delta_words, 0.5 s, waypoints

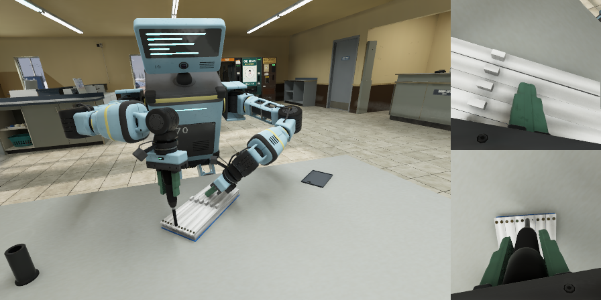R -178 318 578, -2 100 -8, -93 1 36, 34. L -83 433 755, -66 69 29, 41 2 91, 0. Base. Camera 474, -1 32 95, 100 4 0

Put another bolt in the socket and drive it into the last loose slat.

R down 6 tipaway 0 close 34 L down 2 tipaway 0
